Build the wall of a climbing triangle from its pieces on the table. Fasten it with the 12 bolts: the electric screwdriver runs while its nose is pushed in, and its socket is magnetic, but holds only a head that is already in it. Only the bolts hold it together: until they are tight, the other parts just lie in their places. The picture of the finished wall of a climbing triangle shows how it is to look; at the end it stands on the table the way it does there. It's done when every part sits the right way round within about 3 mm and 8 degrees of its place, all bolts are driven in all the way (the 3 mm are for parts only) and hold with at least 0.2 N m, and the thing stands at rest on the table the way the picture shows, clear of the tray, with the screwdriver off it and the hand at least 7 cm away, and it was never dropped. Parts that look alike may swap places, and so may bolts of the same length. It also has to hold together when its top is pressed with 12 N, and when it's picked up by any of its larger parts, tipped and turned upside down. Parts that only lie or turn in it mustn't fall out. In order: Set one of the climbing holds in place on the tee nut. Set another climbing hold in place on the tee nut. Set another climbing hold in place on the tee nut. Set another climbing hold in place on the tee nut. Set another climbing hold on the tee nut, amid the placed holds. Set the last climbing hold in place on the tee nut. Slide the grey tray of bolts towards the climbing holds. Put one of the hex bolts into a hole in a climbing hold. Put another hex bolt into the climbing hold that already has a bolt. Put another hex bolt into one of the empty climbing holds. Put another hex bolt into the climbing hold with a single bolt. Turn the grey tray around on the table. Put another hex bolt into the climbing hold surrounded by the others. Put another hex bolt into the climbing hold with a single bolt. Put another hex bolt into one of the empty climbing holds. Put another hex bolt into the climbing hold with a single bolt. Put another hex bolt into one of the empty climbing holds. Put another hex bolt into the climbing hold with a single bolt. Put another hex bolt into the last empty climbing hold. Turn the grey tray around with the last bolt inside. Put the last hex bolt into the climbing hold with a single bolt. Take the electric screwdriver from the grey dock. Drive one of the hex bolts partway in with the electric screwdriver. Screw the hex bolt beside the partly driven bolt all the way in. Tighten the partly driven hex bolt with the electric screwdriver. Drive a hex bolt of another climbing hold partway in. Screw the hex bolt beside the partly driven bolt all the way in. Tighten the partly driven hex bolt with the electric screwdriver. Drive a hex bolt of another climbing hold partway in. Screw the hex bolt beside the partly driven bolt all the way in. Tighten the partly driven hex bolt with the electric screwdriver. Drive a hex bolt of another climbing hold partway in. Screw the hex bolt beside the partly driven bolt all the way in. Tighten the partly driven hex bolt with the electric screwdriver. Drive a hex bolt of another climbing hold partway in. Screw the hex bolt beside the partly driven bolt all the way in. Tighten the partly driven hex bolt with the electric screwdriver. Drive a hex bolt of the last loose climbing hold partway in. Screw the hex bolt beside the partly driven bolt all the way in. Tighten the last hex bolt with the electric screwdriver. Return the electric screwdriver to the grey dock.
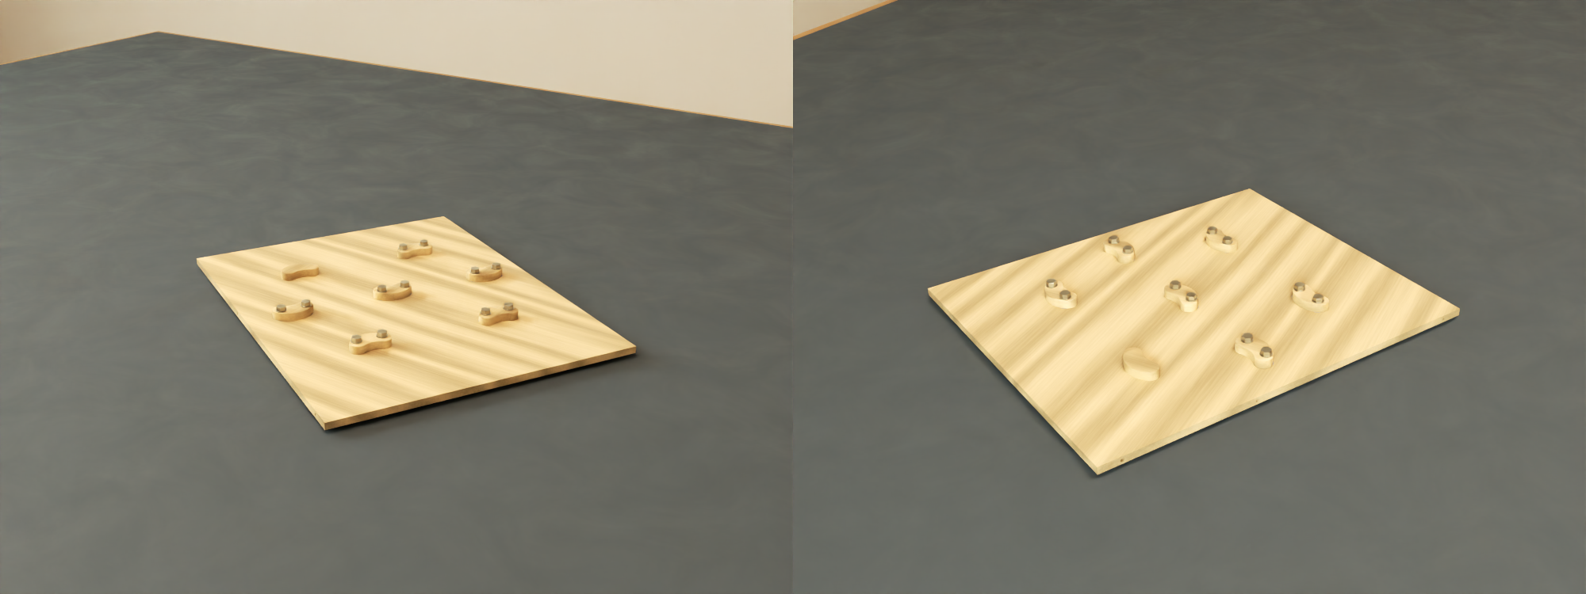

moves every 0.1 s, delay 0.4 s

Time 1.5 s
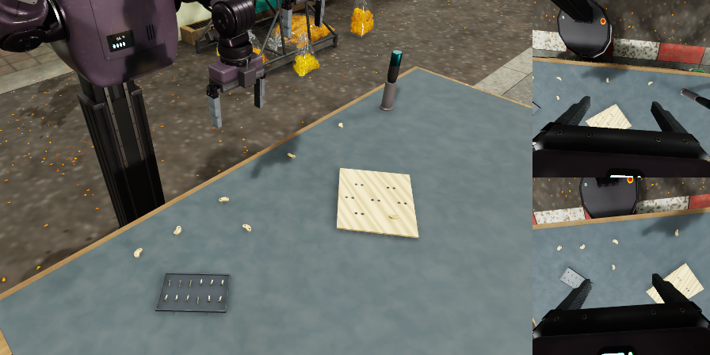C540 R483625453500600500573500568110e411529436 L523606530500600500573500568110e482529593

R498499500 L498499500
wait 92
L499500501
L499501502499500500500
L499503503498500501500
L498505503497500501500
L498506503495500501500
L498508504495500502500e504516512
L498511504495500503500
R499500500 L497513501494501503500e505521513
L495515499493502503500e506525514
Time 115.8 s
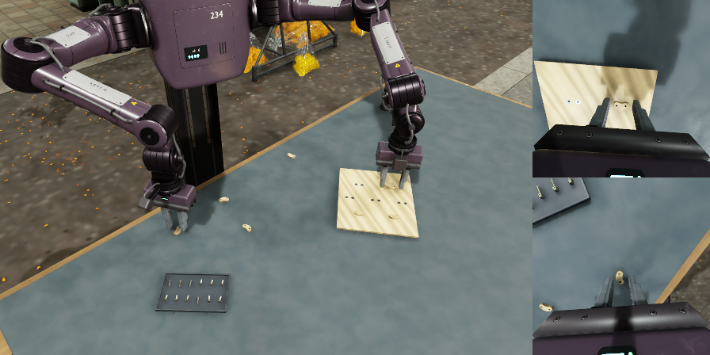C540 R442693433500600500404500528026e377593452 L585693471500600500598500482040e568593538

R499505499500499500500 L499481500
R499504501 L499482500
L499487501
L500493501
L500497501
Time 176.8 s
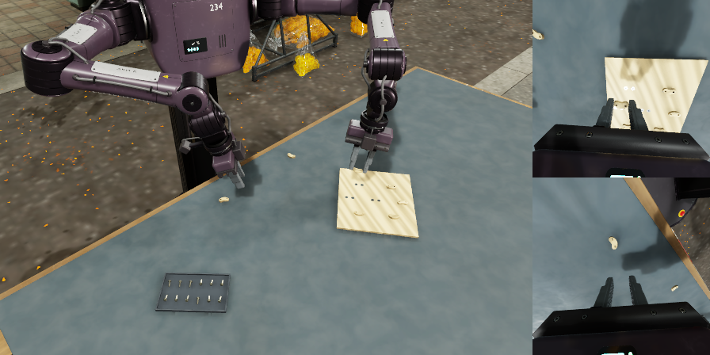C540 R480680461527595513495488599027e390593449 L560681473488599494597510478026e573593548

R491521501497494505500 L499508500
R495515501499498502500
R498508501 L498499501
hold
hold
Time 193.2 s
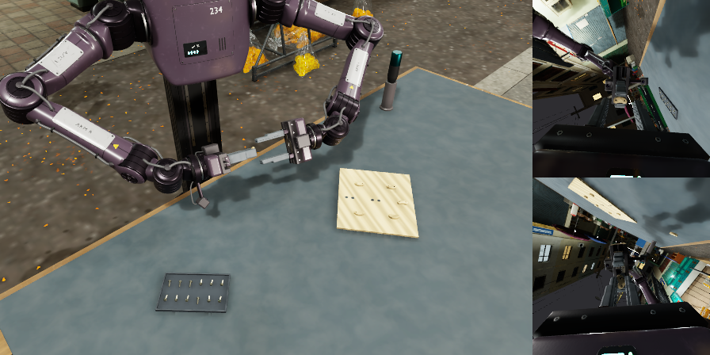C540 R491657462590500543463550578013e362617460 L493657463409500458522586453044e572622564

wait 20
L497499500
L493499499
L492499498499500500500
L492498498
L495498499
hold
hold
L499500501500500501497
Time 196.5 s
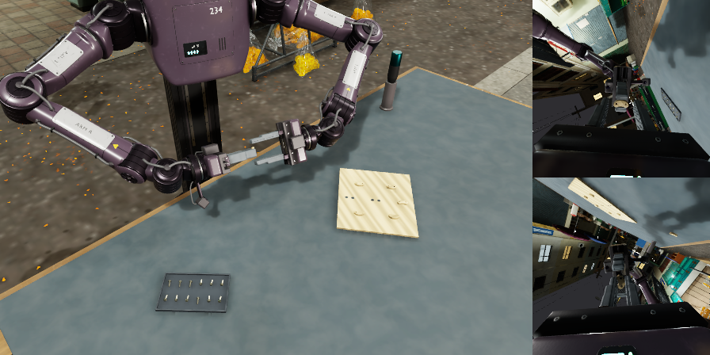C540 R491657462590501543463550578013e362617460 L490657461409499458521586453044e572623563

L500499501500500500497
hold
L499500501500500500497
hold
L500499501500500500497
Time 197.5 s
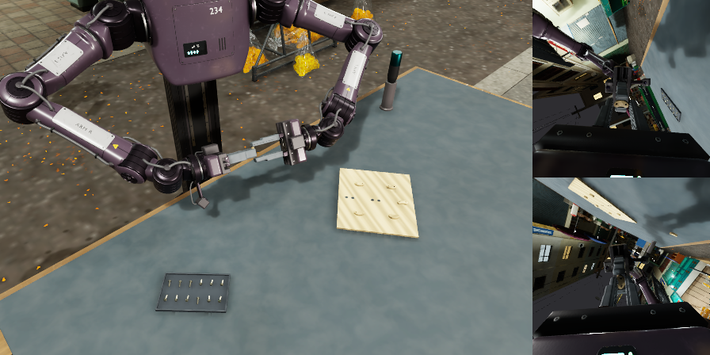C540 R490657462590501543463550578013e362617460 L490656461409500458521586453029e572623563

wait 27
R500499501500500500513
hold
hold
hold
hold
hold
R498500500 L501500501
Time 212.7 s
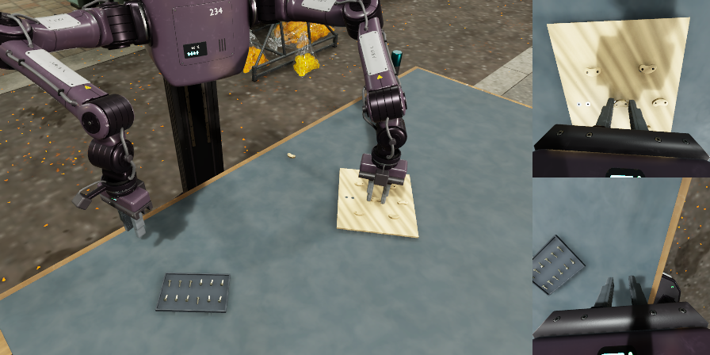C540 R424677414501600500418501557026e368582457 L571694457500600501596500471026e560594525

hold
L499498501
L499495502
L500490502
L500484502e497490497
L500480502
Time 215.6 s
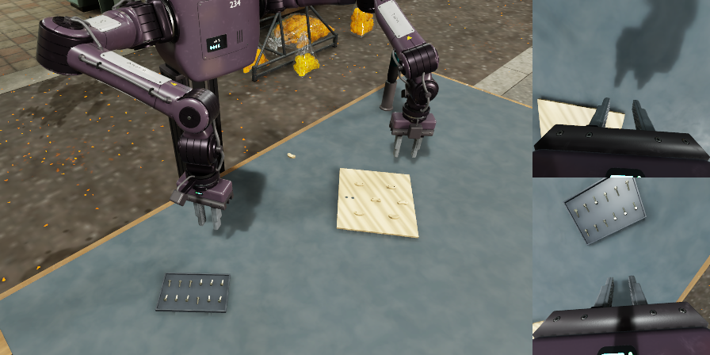C540 R469677420501600500406500534026e400581447 L600685499500600500600500496040e572589561

hold
hold
hold
hold
hold
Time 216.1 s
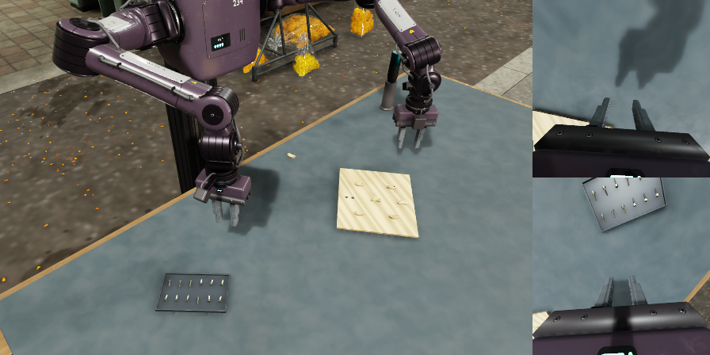C540 R475677421501600500405501530026e409581445 L603685506500600501600500500040e573589570

hold
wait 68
R500499503500499500500
R503499508500497500500
R507499515500495500500
R512500526500490500500
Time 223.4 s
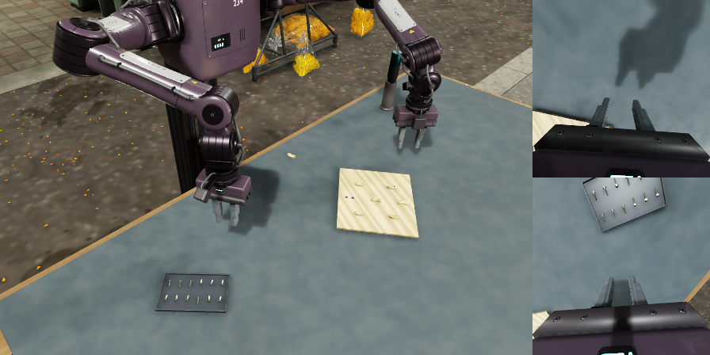C540 R475677421501600500404501530026e409581445 L604685506500600501600500500040e573589570

R517501536500486500500
R520501543499483500500
R521502547500482500500e524496499
R523503549500481500500
R524504549500481500500
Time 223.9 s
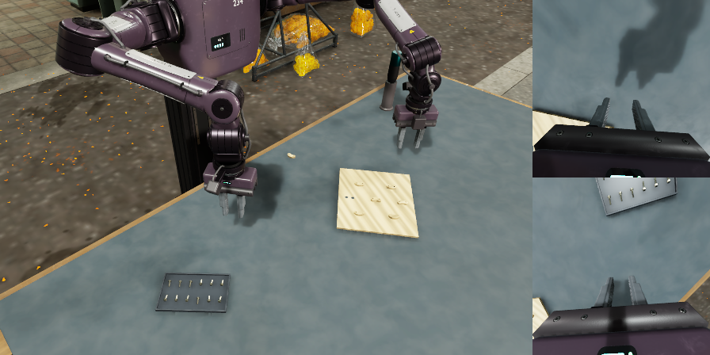C540 R481677432501600500401501515026e412581445 L604685506500600501600500500040e573589570

R522506548500481500500
R520506548500481500500e535499505
R520504549500481500500
R521502549500481500500
R522502547501481499500
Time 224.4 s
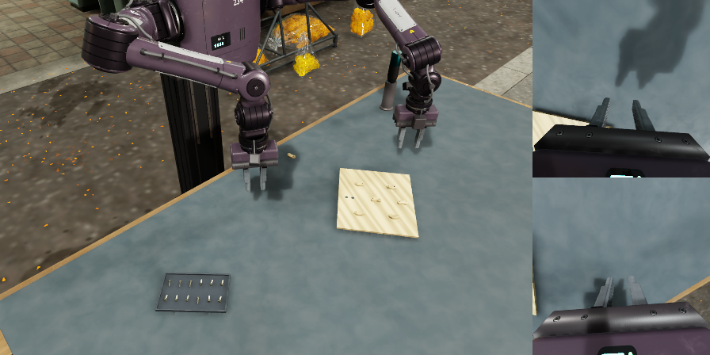C540 R493680458500600500402500479026e427580445 L604685507500600501600500500040e573588569

R521503545501481500500e540500514
R521503544500481500500
R521504545500481499500
R520505545500482499500
R518508541500484500500
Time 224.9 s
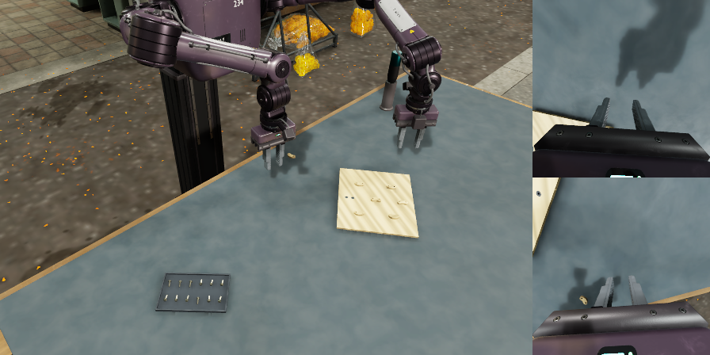C540 R504682482500600500414500448026e444579449 L604685507500600501600500500040e573589570

R513514532500488500500
R508519521501492500500e521510515
R503518510
R500513503500499499500
R499506500
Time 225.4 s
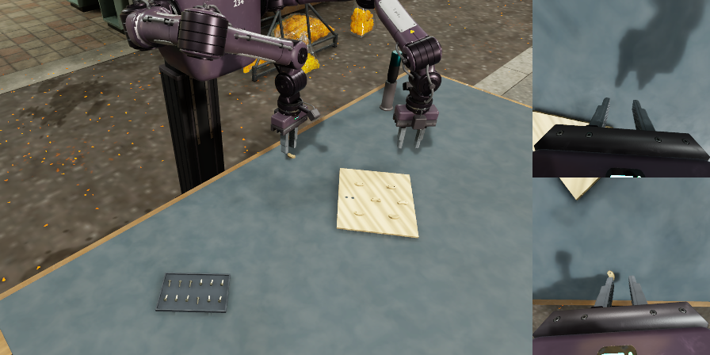C540 R515686506500600500436500423026e465581461 L604685507500600501600500500040e573589570

R499501500
hold
hold
hold
hold
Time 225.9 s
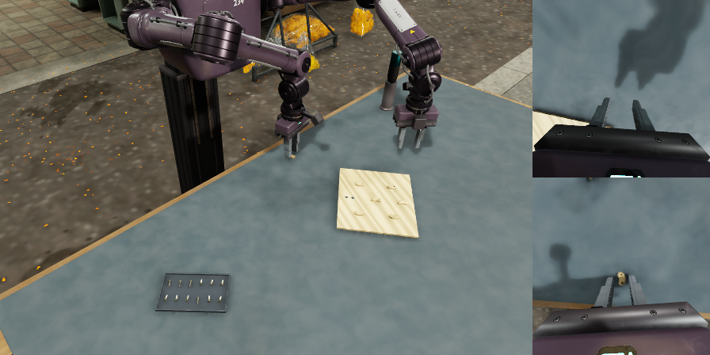C540 R517693510500600500440500420026e472585465 L604685507500600501600500500040e573588569

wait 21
R499501500500499500500
R499504499
R499506499500499500500
R499505500500498500500
R498503500
hold
hold
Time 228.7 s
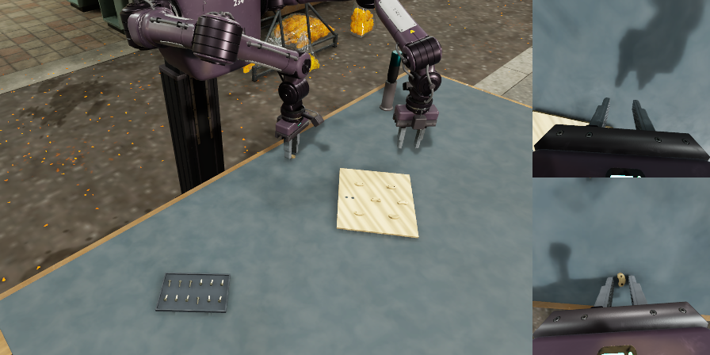C540 R517694509500600500441500419026e472586465 L604685507500600501600500500040e573588569

R499499500500500500497
hold
hold
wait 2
R499499501500500499497
hold
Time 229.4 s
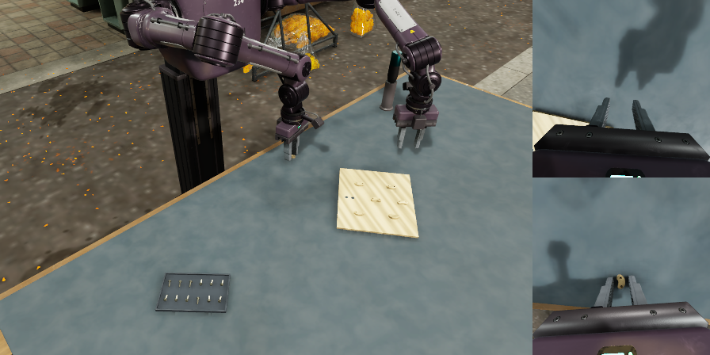C540 R517695509500600500443500418026e472587465 L604685507500600501600500500040e573588569

R499500500500500500497
hold
R498499500500500500497
R498499500
R499499500500500500497
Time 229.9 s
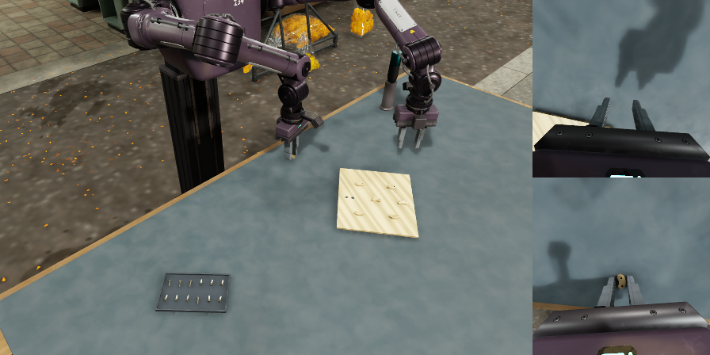C540 R517695509500600500443500418020e472587465 L604685507500600501600500500040e573588569

hold
R499500500500500500497
hold
hold
hold
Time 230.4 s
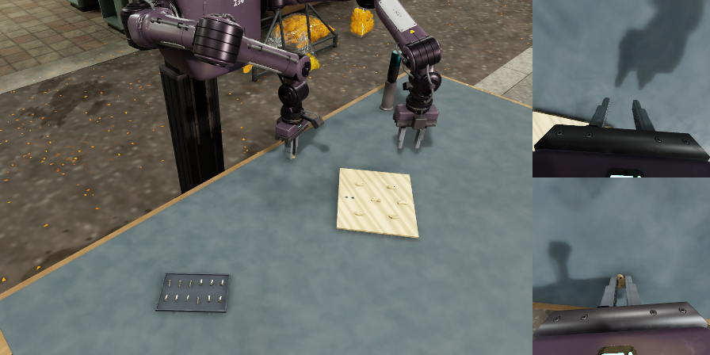C540 R517695509500600500443500418014e472587465 L604685507500600501600500500040e573588569

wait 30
R498499500 L498499500500500500504
R499495501 L495498499499500501500
R499489501 L491496498497501503500
R500480500501501498500 L484494497494502506500
R501472499503502496500 L476493495491503509500
R501473497507504493500 L470491494489503511500
R501479493510507491500 L466490493488503513500
R501485491513509488500 L463489492486504514500
R503487490516510485500 L463488492485504515500
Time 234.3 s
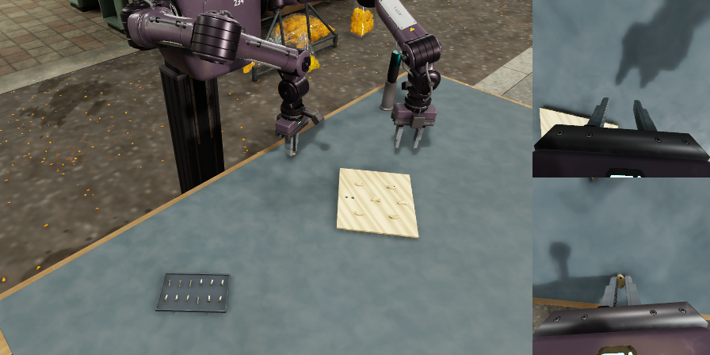C540 R517691509501600501442501419013e471584464 L600684506495600496600505499044e574588573

R504488491518510485500 L463487492484504515500
R504488491519509486500 L462487491484504515500
R503487491519509487500e448519486 L463486491484504514500
R503486490520509487500 L463485490483503514500e500512520
R504486490521509487500 L462485490483503514500
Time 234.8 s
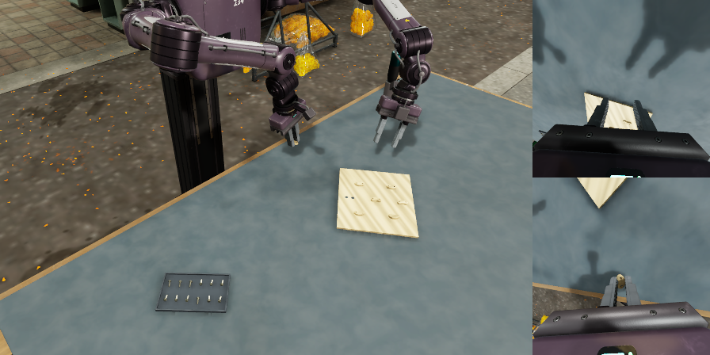C540 R519680506522596520435529430013e449584450 L583679501471592473596527488044e577592588

R504486490521508488500 L461485491483503514500
R504486489521507488500 L462486492483503514500
R504484488521507488500 L464485492483502514500
R503484488522506489500 L464485492482502514500
R502484489523505489500 L464485493482502513500
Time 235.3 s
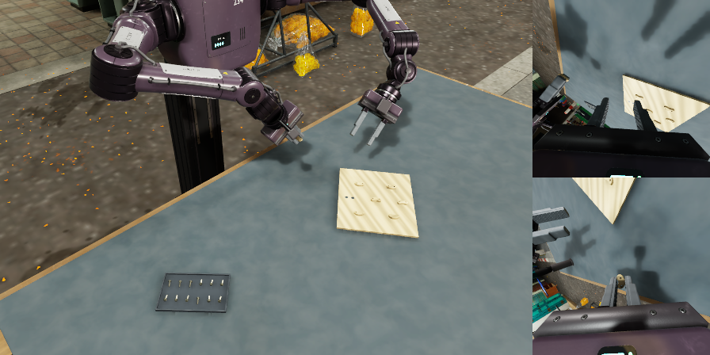C540 R522673500549574546437567460013e421595443 L562671496446569451584545470044e577599601

R502484489523504489500 L467485494483501513500
R502483488523503490500 L469485494484501512500
R501485489521502491500 L472487495485501511500
R501488490518501492500 L475489496487500510500e497516496
R500491493514500494500 L481492498490500507500
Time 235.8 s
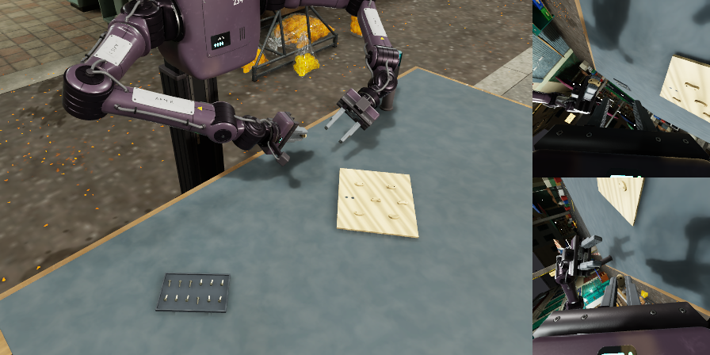C540 R524664494568539562451587500013e405606445 L542663491430534437570552451044e575609608

R500493496509500496500 L487494500493500505500
L494497501
R500498501501500499500 L498499501
R499499501
hold
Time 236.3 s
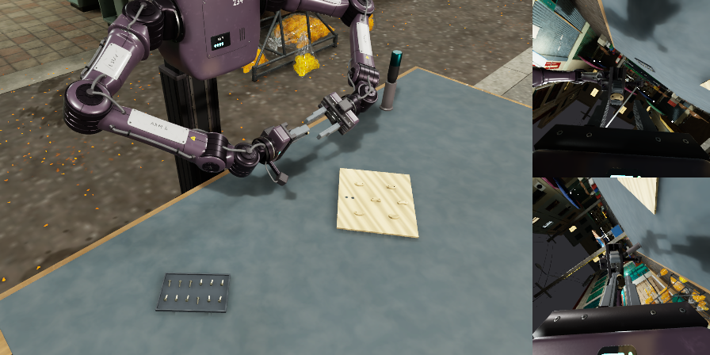C540 R525657487574502568465587535013e403617447 L528657488426502433559549436044e573619608

hold
hold
hold
hold
hold
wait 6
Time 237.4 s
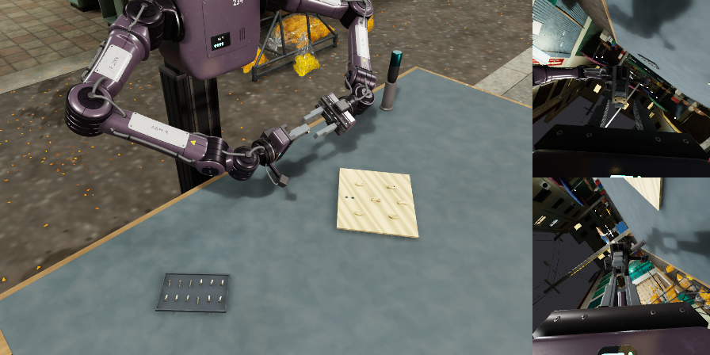C540 R525656487574500568466587537013e403617448 L527656488426500433559549436044e573619608

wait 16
L498499500
L496499498
L493499497
L492499496
L493499497
L496499499499500500500
hold
hold
L499499501500500500497
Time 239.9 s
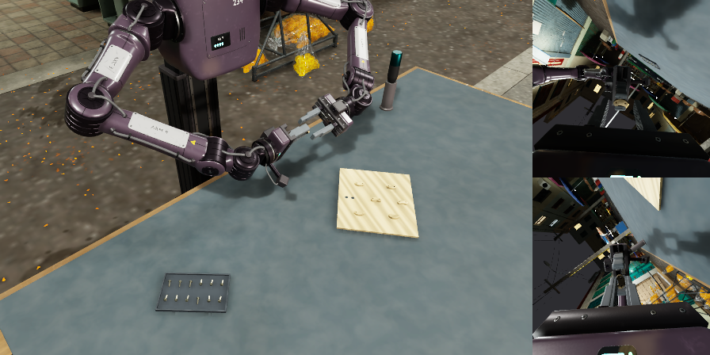C540 R525656487574500568466587537013e403617448 L525656487426500433559549436044e573620607

hold
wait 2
L500500500500500500497
hold
L499499501500500500497
hold
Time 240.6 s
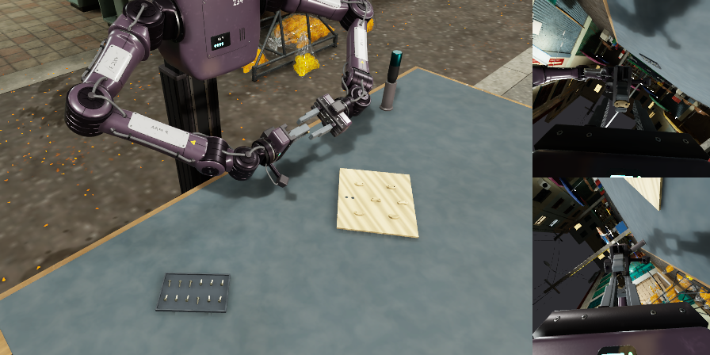C540 R525656487574500568466587537013e403617448 L524656486426500433559549435041e573621606

L500499501500500500497
hold
L499500501500500500497
hold
L499499501500500499497
